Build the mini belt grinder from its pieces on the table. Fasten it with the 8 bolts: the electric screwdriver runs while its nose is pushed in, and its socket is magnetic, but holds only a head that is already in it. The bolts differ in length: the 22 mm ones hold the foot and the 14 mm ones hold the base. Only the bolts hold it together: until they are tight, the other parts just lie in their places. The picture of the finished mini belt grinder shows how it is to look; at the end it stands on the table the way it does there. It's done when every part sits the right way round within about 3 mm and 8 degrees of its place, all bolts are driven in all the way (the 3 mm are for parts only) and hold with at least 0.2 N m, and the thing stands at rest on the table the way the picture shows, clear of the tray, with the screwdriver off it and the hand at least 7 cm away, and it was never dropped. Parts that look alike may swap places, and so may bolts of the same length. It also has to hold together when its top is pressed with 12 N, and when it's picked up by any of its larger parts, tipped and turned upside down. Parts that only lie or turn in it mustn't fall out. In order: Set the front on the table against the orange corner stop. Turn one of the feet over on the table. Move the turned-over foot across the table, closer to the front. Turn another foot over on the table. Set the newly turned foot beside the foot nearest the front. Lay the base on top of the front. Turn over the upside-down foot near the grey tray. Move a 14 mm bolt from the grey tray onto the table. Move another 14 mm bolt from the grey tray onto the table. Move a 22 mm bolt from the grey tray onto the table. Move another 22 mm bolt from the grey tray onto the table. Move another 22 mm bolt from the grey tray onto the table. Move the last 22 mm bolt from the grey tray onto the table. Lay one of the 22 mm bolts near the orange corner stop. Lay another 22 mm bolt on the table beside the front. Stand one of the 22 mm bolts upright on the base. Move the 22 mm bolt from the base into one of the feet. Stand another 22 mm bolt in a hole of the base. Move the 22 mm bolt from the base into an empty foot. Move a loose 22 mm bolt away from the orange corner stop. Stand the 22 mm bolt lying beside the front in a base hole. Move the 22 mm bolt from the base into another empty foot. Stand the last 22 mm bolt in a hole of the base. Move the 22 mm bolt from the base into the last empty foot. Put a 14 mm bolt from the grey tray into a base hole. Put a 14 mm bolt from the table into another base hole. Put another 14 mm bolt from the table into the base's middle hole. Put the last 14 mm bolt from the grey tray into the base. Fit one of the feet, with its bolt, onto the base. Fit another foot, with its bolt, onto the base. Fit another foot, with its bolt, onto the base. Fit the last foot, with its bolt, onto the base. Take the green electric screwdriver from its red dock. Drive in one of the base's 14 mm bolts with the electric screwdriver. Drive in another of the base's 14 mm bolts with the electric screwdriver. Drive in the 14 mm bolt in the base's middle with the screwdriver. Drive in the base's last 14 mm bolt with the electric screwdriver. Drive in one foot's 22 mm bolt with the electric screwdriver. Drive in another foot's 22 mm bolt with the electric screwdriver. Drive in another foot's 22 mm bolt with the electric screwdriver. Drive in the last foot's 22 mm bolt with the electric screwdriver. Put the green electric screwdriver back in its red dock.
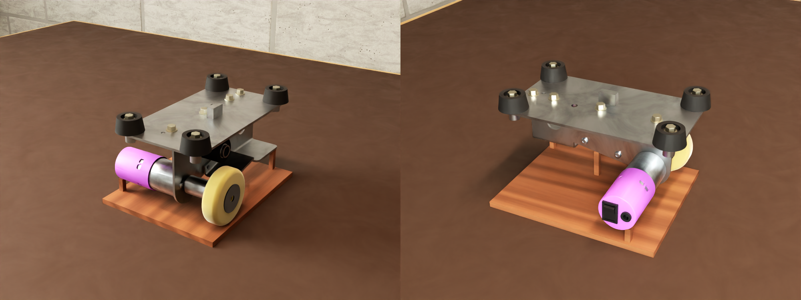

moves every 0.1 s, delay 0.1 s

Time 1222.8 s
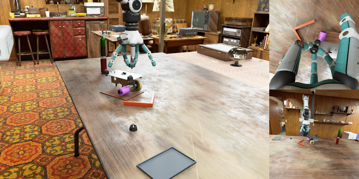C520 R495566512500600500484500599023t500482647i598468640m511516647r487517647l403468641e430438467

R483498536501496500500
R483498535501496500500
R484498536501496500500
R483498535500496500500
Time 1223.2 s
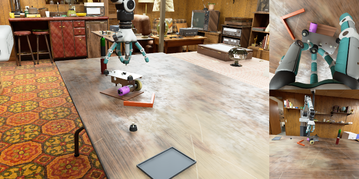C520 R487565528500600500479500598023t500482647i598468640m511516647r487517647l403468641e427440475

R484499534500496500500
R485501533501496500500r503495498
R485505532501496500500
R485511531501496500500
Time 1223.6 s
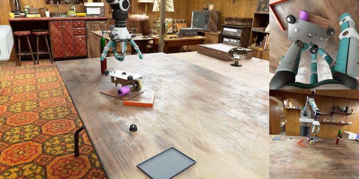C520 R481566543500600500473500596023t500482647i598468640m511516647r487517647l403468641e424444482

R487517525500497500500
R491520517500498500500
R495519509t499505498m498496498
R498516503501499500500
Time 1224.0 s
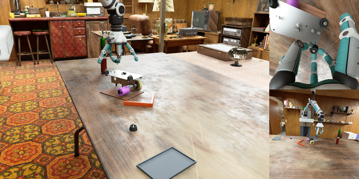C520 R476571554500600499469501595023t500482647i598468640m511516647r487517647l403468641e423452489

R499510499
R500504498
hold
hold
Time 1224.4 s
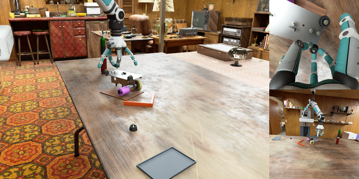C520 R475578556500600500468500595023t500481647i598468640m512515647r488517647l403468641e424455491

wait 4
Rm497497498
hold
hold
R499500499t499505498
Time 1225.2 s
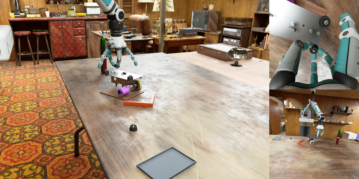C520 R475578556500600500468500595023t500481647i598468640m511515647r487517647l403468641e424455491

R499503499t499505498m498497498
R498506499
R499508499
R500507499t499505497
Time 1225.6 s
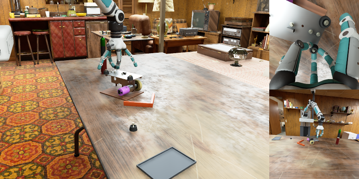C520 R474580556500600500468500595023t500481647i598468640m512515647r487517647l403468641e424456491

R500505499t499505497
hold
R499500498t499505498
Rt500503499m499498499r502497499
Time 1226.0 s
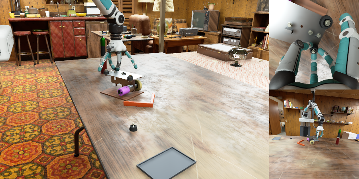C520 R475582556500600500468500595023t500481647i598468640m512515647r487517647l403468641e424457492

R499499499t500501500m500499500r500499500
Rt500499500m500501500r500501500
Rm500501500r499501500
Rt500499500m501501500
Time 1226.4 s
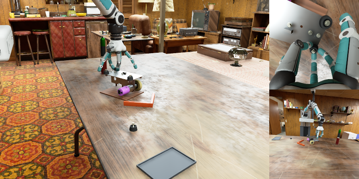C520 R474582556500600500468500595025t500480647i598468640m512516647r487518647l403468641e424457492

Rm501501500r499501500
Rt500496500m503504500r498503500
Rt500493499i507498495m503505499r497505499l492498495
Ri510497493m503504500r498503499l490497493
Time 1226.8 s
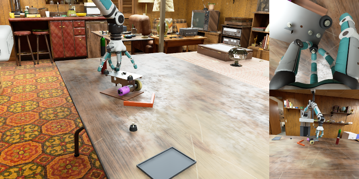C520 R474582556500600500468500595029t500479647i598468640m513517647r486519647l403468641e424457492

Ri512496491l489497492
Rt500499500i509497493l491497493
Ri506498495m500501500
Rl496499497
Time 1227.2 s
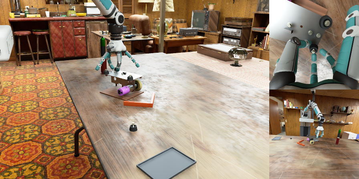C520 R474582556500600500468500595038t500473647i610465631m516521647r484522646l390464631e424457492

hold
Rl499500499
hold
hold
Rl498499498
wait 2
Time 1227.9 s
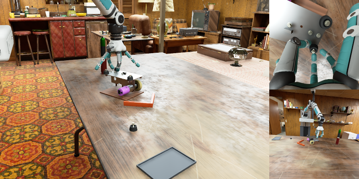C520 R474582556500600500468500595038t500473647i612464630m516522647r484522646l389464631e424457492

Rl499500499
hold
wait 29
R500496498t500497500m502502500r498502500
R499490498
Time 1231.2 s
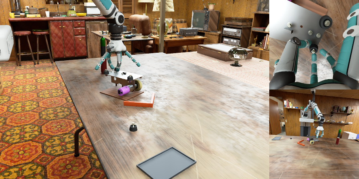C520 R474582556500600500468500595038t500473647i612464630m516522647r484522646l387463629e424457492

R499482495500501500500m502502500
R501476489500502500500
R504475479500504500500
R509478467500507500500
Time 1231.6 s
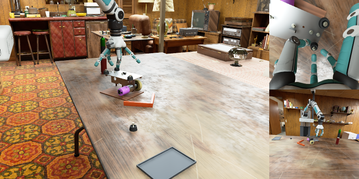C520 R475576554500600500469500595044t500470647i612464630m518524647r482524646l387464629e423452489

R512483457500509500500
R514491451500510500500
R514497449500509500500
R514499449500509500500
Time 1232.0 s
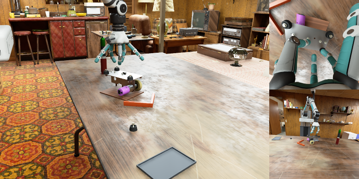C520 R480569537500600500481500598044t500470647i612464630m518524647r482524646l387464629e424442480

R514499449499509500500
R513499447499509500500
R513499447500509500500
R514499447500509500500
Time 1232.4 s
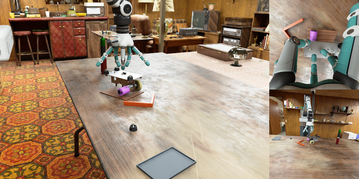C520 R486570515500600500494500600044t500470647i612464630m518524647r482524646l387464629e428437469

R515499448499509500500
R515498449499509500500
R513498450500509500500
R511499450500509500500
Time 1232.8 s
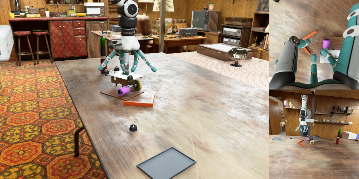C520 R493569493500600500508500600044t500470647i612464630m518524647r482524646l387464629e431433459

R510501450499509500500
R511505451499509500500
R512512453500509500500
R511522456500509500500
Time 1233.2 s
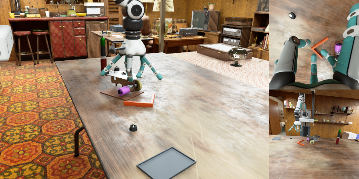C520 R498570475499600500519500598044t500470647i612464630m518524647r482524646l387464629e434432449

R510530460499509500500
R509536464499509499500
R509538467500509499500
R508534471500508499500
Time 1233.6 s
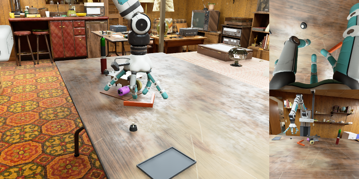C520 R503583455499600500534500594044t500470647i612464630m518524647r482524646l387464629e442439443

R507527476500507499500
R504518482500505500500
R502510488
R500504494499501499500
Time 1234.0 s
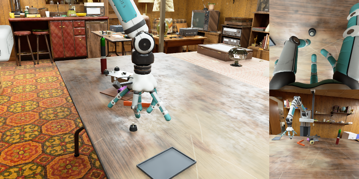C520 R506594446499600501543500590044t500470647i612464630m518524647r482524646l387464629e449448438

hold
hold
hold
hold
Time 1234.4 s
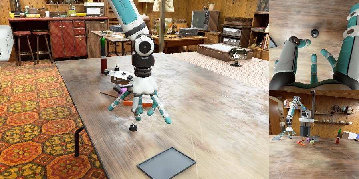C520 R507596444500600500544500590044t500470647i612464630m518524647r482524646l387464629e450449437

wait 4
R496501498
R492504495
R487508492
R482512491
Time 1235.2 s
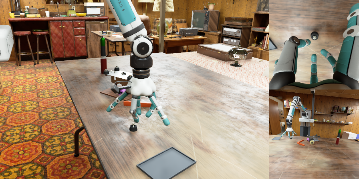C520 R505598442500600500544500590044t500470647i612464630m518524647r482524646l387464629e450449437

R482515492
R488516495
R494515498
R497511499
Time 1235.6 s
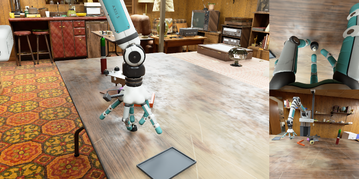C520 R499604440500600500544500590044t500470647i612464630m518524647r482524646l387464629e451451435

R499506499
hold
hold
R499499500t500502500m499499500r501499500
Rt500505500m497496500r503497500
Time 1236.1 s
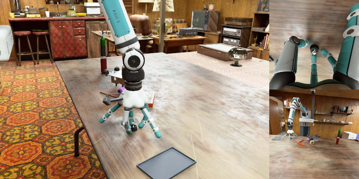C520 R499607439500600500544500590044t500470647i612464630m518524646r482524646l387464629e453453435

hold
Rt500505500m497496500r503496500
Rt500505500m497496500r503496500
Rt500505500m497496500r503496500
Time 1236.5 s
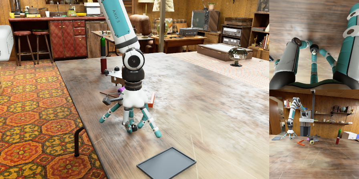C520 R499607440500600500544500590034t500476647i612464630m515520647r485520647l387464629e453453436

Rt500505500m497496500r503496500
Rt500505500m497496500r503496500
Rt500505500m497496500r503496500
Rt500502499m498498499r501498499l501500501
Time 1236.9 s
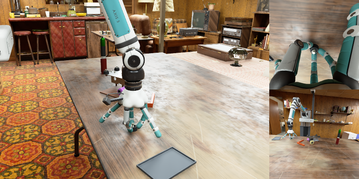C520 R499607440500600500544500590025t500481647i612464630m512516647r488517647l387464629e453453436

Rt500504497i496501504m497497497r502497497l505501504
Ri494502505l506502505
Rl506502505
Ri494502505l506502505
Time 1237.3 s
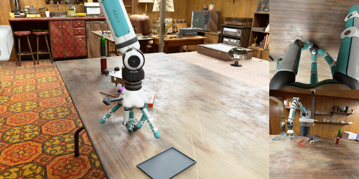C520 R499607440500600500544500590024t500481646i608465633m512516646r488516646l392465633e453453436

Ri494502505m498497499l506502505
Ri494502504l506502505
Ri497501502
Ri498500501m498497498l502501501
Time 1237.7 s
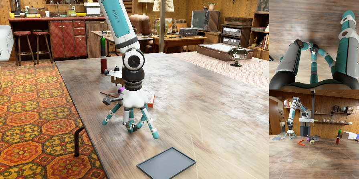C520 R499607440500600500544500590024t500481646i602467638m512516647r488517646l397467638e453453436

Ri497501502l500500499
Rl500500499
Rl503501501
Rl503501502
R499497500r503498499
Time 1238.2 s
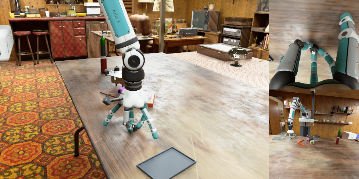C520 R499607440500600500544500590024t500481646i598468641m512516646r488517646l400468639e453453436

R499491500
R499483502
R499475506
R500470511500499500500
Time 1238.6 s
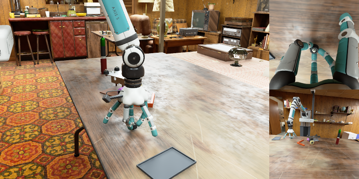C520 R499603440500600500544500590024t500481646i598468641m512516646r488517646l402468641e451450436

R501469518500498501500
R503469523500497501500r501497499
R503469524500497500500
R502470524501497500500
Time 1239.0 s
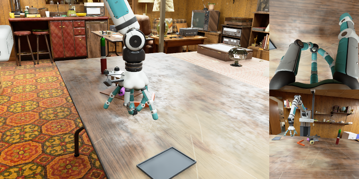C520 R499591447500600500542500591023t500482646i598468641m512516646r488517646l402468641e445442439

R502470526501497500500
R503470527500497500500r502497498
R504470528500497500500
R504472527
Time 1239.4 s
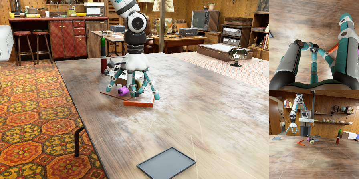C520 R500578459500600500538500593023t500482646i598468641m512516646r488516646l402468641e438435444

R503475527500498501500
R502480528500497501500
R502487533501497500500
R503494537501497500500
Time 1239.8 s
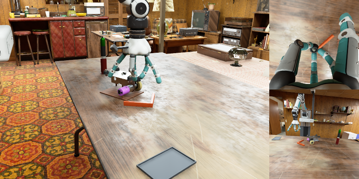C520 R502567471500600500535501594023t500482646i598468641m512516646r488516646l402468641e434432448

R504497539500497500500m498498499
R505498539500497500500
R504498539501497500500
R502498539501497500500
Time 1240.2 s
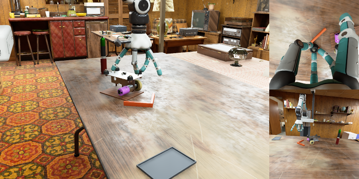C520 R503566488499600500530501595023t500482646i598468641m512516646r488516646l402468641e434435456

R502499539
R502500538501498500500
R503500537501497500500
R504500537500497500500
